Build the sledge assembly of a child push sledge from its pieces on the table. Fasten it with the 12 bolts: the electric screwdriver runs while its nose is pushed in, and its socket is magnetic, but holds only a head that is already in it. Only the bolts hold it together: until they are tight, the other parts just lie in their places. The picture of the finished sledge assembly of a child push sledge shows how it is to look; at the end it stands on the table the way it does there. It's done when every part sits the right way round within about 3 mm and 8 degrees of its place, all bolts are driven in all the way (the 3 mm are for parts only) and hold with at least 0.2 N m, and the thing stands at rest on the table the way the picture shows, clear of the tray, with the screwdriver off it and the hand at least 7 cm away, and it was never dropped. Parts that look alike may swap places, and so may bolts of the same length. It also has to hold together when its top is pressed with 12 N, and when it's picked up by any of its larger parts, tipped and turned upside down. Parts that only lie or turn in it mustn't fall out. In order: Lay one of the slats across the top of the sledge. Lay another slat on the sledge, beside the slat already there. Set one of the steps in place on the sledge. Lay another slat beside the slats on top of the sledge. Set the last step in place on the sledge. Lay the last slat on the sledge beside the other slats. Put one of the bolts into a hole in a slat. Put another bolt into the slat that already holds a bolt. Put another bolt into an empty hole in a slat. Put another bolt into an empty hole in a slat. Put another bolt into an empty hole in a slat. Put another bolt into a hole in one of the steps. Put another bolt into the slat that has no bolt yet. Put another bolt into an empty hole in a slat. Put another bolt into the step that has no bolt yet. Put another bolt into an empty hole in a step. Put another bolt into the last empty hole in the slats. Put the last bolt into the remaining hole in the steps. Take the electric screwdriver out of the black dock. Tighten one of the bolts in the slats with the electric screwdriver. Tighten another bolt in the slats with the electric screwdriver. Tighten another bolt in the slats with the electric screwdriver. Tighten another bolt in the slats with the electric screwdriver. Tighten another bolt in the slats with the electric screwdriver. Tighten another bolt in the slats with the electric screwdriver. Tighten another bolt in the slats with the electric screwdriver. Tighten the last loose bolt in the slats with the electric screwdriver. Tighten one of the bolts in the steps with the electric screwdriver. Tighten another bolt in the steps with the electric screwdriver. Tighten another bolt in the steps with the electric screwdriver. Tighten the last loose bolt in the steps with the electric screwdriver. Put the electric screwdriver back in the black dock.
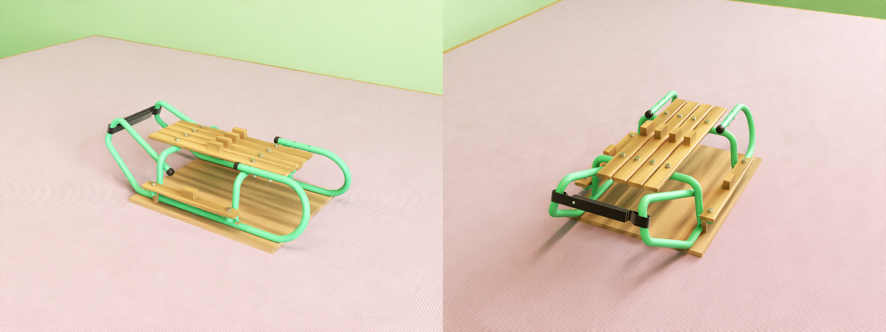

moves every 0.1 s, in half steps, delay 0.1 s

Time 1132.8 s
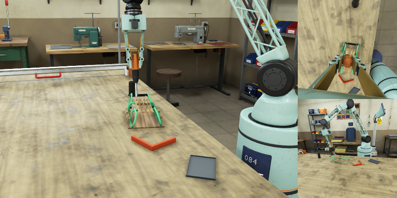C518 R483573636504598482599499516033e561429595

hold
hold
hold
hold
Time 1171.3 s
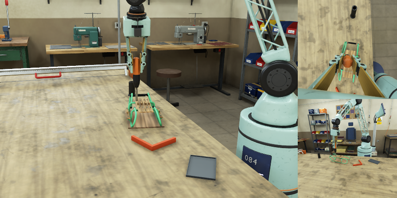C518 R486574618499598520599498515033e571417569

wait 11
R500500503500500500500
R499502510497500500500
R495502517493500499500
R496502523491500498500
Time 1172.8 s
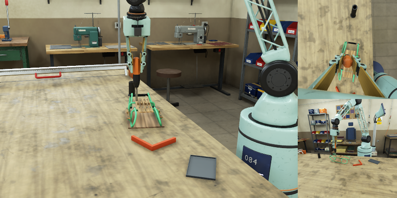C518 R485574620500599515599498516033e570418572

R496502523491500498500
R499504526492502500500
R497504527492500500500
R496504526492500500500
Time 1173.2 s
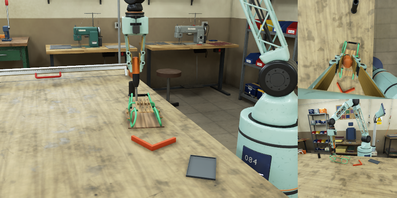C518 R485575624502600504599498516033e567421578

R497504524493500499500
R497504524492500500500
R497504524492500500500
R497506524490500499500
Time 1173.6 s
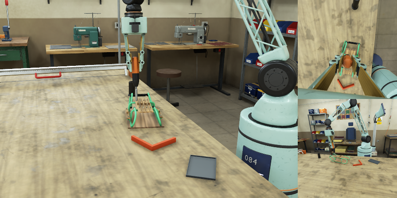C518 R484576629503600493599498516033e564424586

R497506524490502499500
R497506524489502501500
R497506521489500501500
R497506519489500501500
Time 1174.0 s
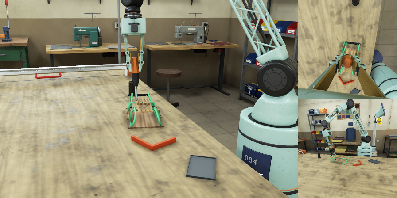C518 R483578634505598481599498516033e558431597

R498506517490500499500
R499504513492500500500
R499502507494500500500
R500498500
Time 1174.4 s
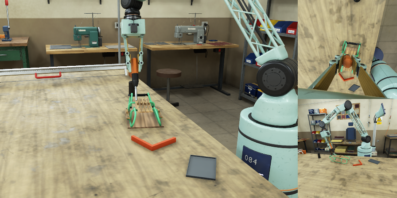C518 R483579637506596473599499517033e556434602

R500494497
R501490499
R503486500
R507478501503500500500
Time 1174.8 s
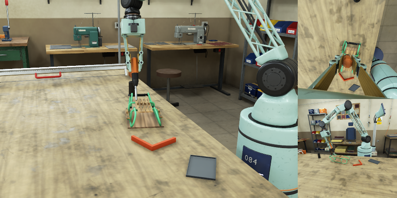C518 R483578637505596474599499516033e557434601

R509474502507500501500
R513478501510500501500
R514488502510500501500
R510494501506500500500
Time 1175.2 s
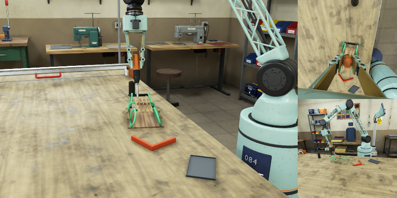C518 R485574637504598480599499516033e560430598

R504496501504500498500
hold
hold
R500498500
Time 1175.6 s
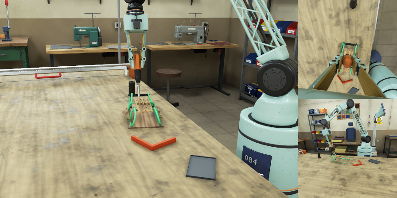C518 R486573638505598483599498516033e562428596

hold
hold
hold
hold
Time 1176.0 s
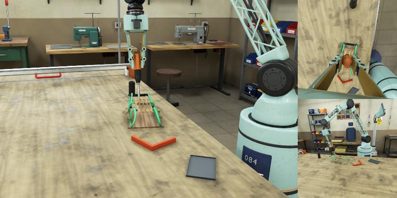C518 R486573637505598482599498516033e562428596

hold
hold
hold
hold
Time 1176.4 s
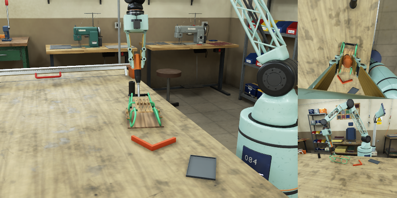C518 R486573637505598482599498516033e562428596

hold
hold
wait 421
R504500496
R508504488
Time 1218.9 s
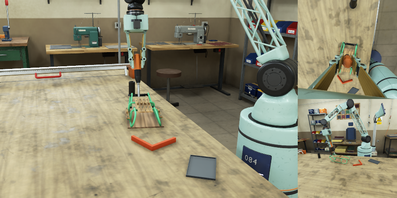C518 R486573637505598482599498516033e562428596

R508504488
R507504493
R503504497
R501504499
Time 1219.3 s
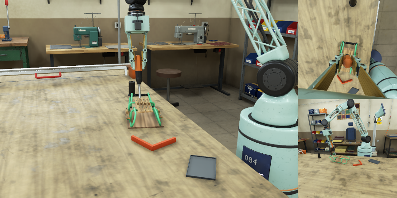C518 R488575635505598483599498516033e563428595

R500502497
hold
R501498496
R500498494
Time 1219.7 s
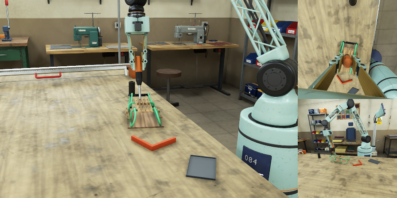C518 R488576635505598482599498516033e562428595

R500498494
R500498494
R502496491501500501500
R504494487507500501500
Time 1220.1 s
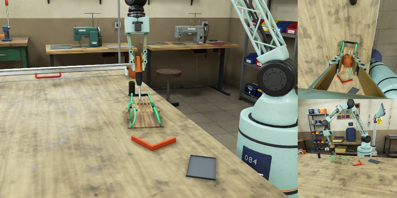C518 R488576633505598483599498516033e563427593

R505492480511500502500
R503492476513500501500
R504492474516500501500
R504494474516500501500
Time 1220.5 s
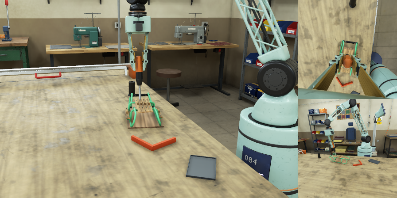C518 R489575629503600493599498516033e568422584

R504494474513500501500
R503496476513498501500
R503498476513498501500
R503498476513500501500
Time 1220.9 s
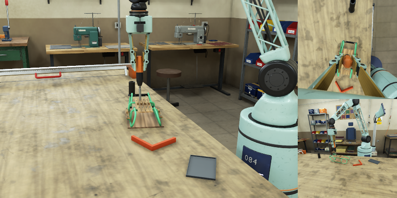C518 R489574624501600505599498516033e571419578

R504498474511500499500
R504500477511500499500
R502500483508500500500
R501500490506500500500
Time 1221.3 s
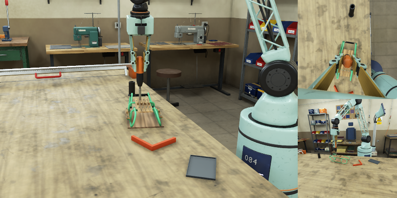C518 R490573619499598517599498516033e574416570

hold
R499502501
R500502503
R499502501501500499500
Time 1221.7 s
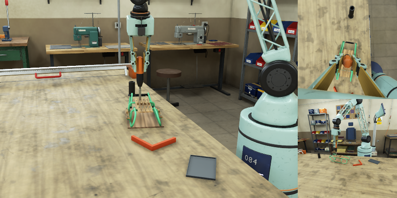C518 R490573618499598519599497516033e574416569

R500502500
hold
hold
hold
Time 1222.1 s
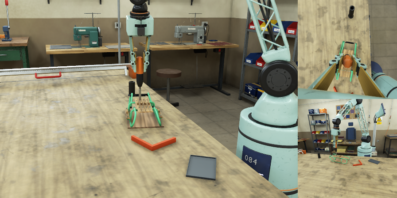C518 R490573618500598520599497516033e574416569

hold
hold
hold
hold
